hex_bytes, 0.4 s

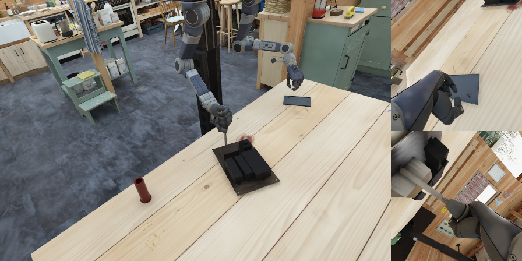R 30 625 781, -31 -3 -95, 95 -4 -31, 0, tips 36 63 103, 20 35 71, 6 34 70, -9 31 65, -22 32 60. L 487 747 1242, 0 100 1, -30 -1 96, 3, tips 18 -33 106, 18 -60 108, 6 -43 74, -10 -40 66, -21 -39 59. Base. Camera 1562, -7 62 78, 99 12 0

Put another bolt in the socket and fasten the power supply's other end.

86081D8298018527C1FFF8008008008008008008008008008008008008008008007FD804800800800800F60800800800800800800800800800800800800800800800800800800
